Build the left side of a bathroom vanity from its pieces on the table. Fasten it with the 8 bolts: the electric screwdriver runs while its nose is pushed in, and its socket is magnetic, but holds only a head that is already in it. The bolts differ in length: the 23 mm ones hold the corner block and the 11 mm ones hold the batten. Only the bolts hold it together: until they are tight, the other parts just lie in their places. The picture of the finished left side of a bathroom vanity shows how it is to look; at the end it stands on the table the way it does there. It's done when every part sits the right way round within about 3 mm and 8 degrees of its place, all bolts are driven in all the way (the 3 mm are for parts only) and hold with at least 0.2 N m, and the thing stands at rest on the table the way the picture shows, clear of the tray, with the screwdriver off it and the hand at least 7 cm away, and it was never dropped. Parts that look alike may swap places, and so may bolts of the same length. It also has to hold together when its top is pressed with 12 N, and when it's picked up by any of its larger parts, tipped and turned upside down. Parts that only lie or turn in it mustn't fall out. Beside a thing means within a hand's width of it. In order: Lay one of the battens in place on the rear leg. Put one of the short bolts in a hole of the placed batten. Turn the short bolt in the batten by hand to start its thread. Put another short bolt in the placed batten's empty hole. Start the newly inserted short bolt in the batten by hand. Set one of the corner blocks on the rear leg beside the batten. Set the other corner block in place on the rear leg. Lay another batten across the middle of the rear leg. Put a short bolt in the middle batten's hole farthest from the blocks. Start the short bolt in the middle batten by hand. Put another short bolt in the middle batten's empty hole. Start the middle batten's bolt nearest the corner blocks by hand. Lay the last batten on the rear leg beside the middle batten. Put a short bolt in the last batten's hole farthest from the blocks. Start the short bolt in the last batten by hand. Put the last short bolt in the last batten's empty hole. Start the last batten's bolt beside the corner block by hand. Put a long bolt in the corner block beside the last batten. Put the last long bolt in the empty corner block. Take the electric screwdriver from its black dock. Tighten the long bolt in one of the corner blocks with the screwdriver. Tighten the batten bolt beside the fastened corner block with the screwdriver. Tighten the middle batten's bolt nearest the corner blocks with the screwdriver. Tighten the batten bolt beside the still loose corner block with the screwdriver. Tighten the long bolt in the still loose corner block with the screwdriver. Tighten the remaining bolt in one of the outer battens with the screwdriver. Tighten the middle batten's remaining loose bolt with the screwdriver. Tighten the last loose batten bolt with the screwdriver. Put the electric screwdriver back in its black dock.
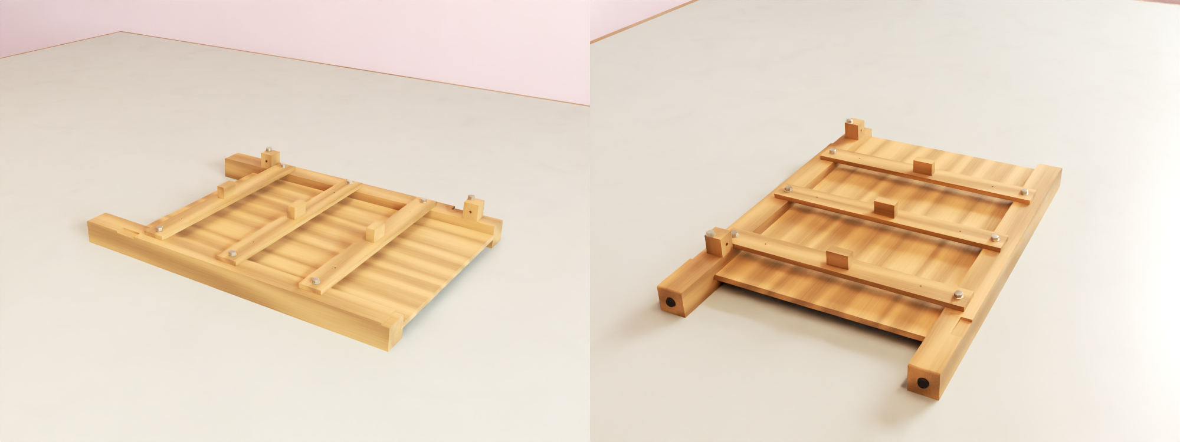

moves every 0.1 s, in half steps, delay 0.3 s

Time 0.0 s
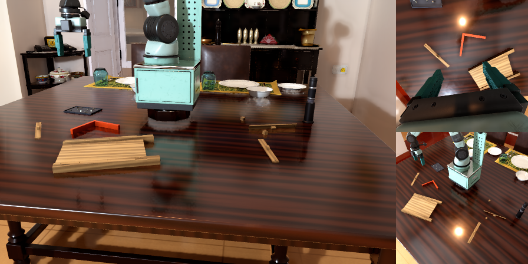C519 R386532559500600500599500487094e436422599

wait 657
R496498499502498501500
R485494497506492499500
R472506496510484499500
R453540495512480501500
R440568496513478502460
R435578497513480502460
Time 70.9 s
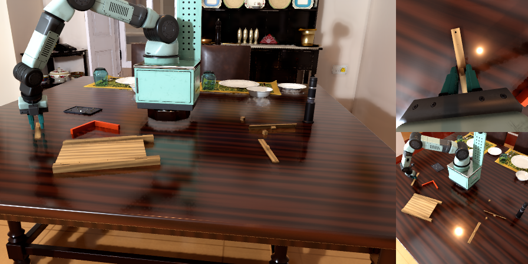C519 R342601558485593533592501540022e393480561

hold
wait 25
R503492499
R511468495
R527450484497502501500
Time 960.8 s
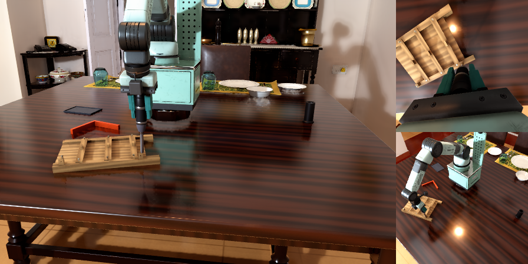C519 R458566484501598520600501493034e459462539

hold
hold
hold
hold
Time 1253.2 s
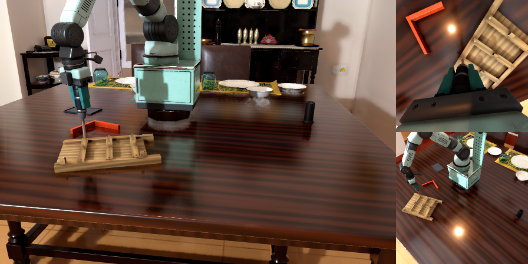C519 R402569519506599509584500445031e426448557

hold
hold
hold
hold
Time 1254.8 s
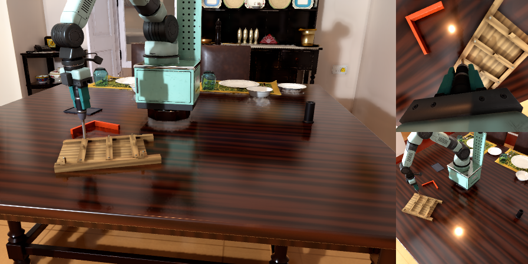C519 R402570519506599509584500445031e426448557

hold
hold
hold
R502508501
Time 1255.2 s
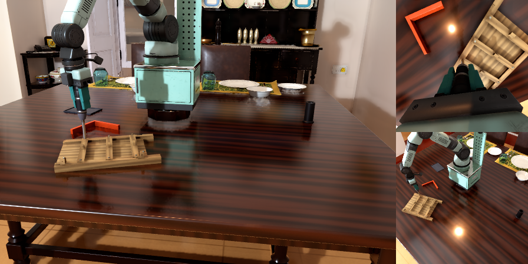C519 R402570519506599509584500445031e426448557

hold
hold
R500508500
hold
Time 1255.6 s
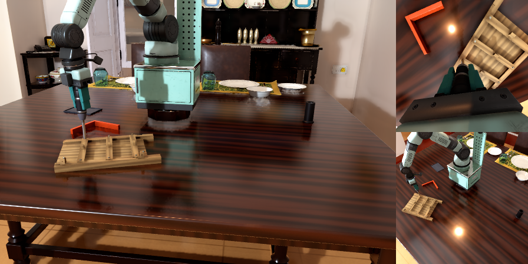C519 R402570519506599509584500445031e426448557

hold
hold
hold
hold
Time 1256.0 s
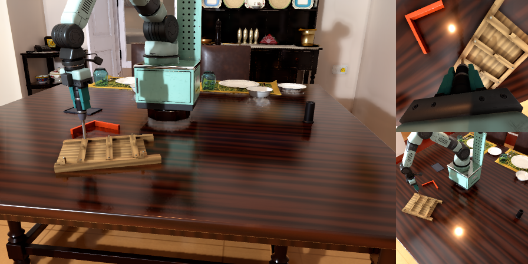C519 R402570519506599509584500446031e426448557

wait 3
R502510501
hold
R502508501
hold
hold
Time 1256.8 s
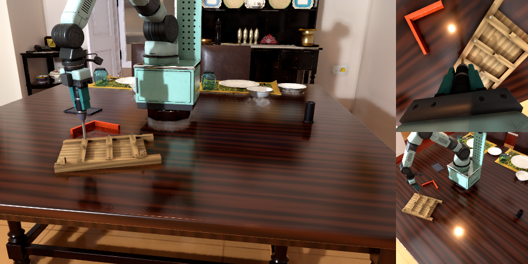C519 R402570519506599509584500445031e426448557

hold
hold
hold
hold
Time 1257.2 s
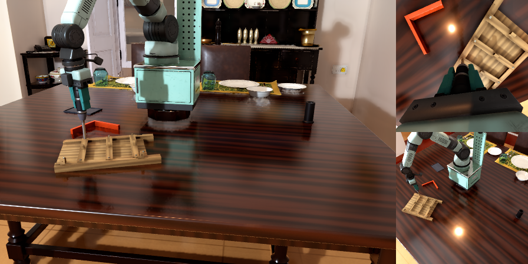C519 R402570519506599509584500445031e426448557

Re506504492
hold
hold
hold
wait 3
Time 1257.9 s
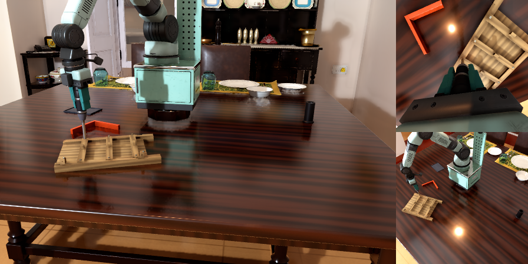C519 R402570519506599509584500445031e427448556

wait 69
R502504501
R502498501
R506498499502500504500
R514502493508500513500
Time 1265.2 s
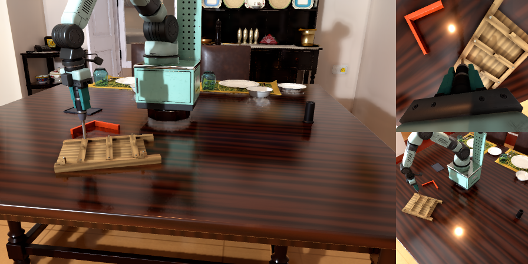C519 R402570519506599509584500445031e427448556

R522506486516500520500
R526508483518500524500
R527508484517500526500
R527510484517500526500
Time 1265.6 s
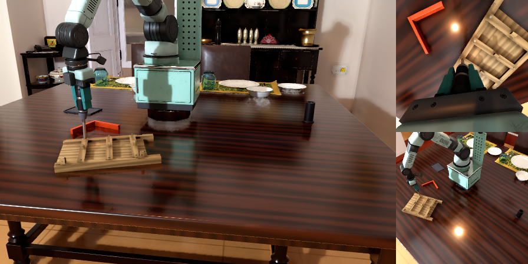C519 R405569517494598517583514446031e436449552

R524510485516500523500
R518508488513500516500
R511502495506500509500
R506494499
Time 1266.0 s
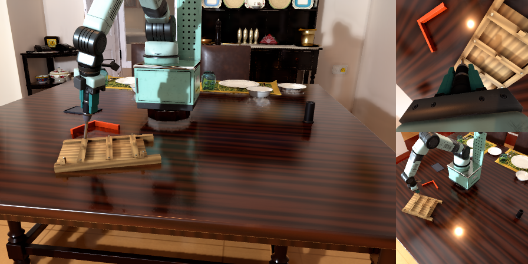C519 R410571514477593528578534448031e452455544

R502482501
R502468501499498497500
R507464507495496489500
R518466517491494482500
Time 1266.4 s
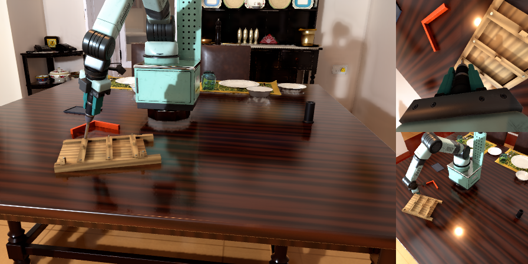C519 R412569513474592530577539449031e455455543

R526474522487490477500
R535482523483490474500
R534490525484490473500
R527498525484490473500
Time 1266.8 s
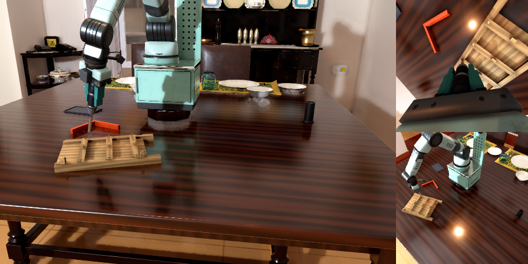C519 R415563517483596523583526451031e451446551

R517508521487492477500
R508518513491496484500
R502518508496498492500
R498510503498498496500
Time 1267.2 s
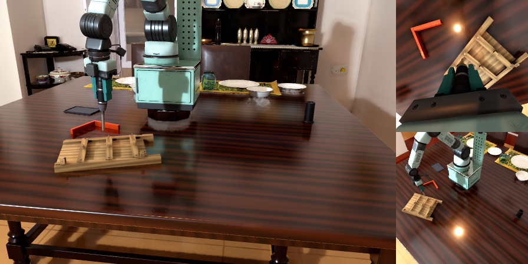C519 R421563521501599511589504455031e442440559

hold
hold
hold
hold
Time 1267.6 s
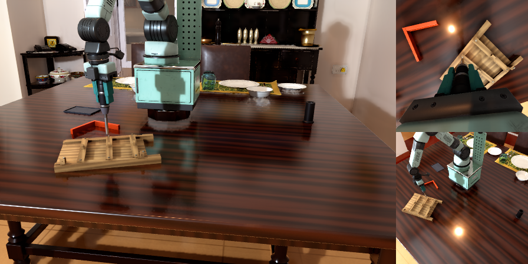C519 R421566523505599509590499457031e439440560

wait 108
R503500502
R504502505
R504504508
R503504509
R503504507
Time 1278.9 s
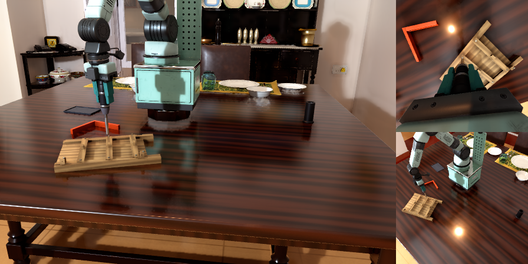C519 R421566523505599509590500457031e439440560

hold
R500502500
hold
R500500500
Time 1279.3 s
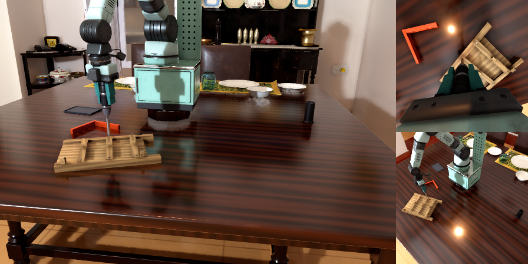C519 R422567524505599509590500457031e439440559

R500500500
R500502500
hold
R500500500
hold
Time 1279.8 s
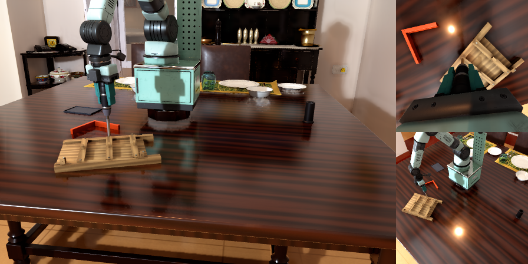C519 R422568524505599509590500457031e438441559

R500502500
hold
hold
hold
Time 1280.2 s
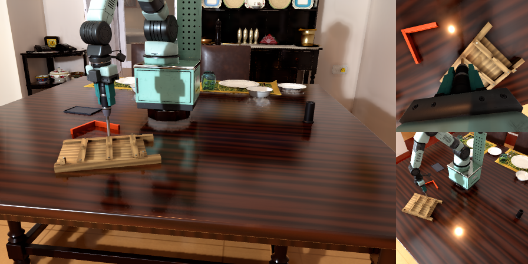C519 R422568524505599509590500457031e438441559

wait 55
R500504500
R500508500
R502510501
hold
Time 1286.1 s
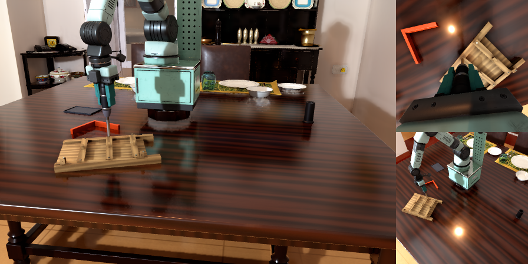C519 R422568524505599509590500457031e438441559

R500508500
R500508500
R502508501
R502508501
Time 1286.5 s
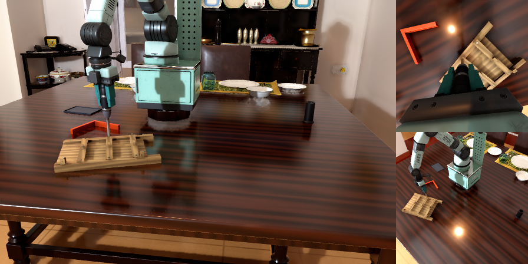C519 R422569524504599509590500457031e438442558

hold
hold
hold
hold
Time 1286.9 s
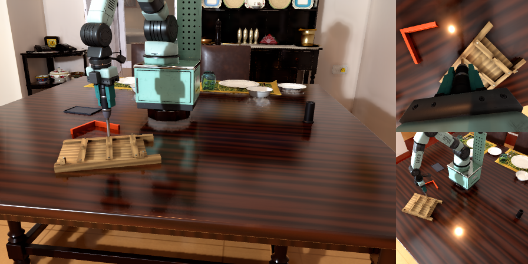C519 R422569524505599509590500457031e438442558

hold
R500508500
hold
hold
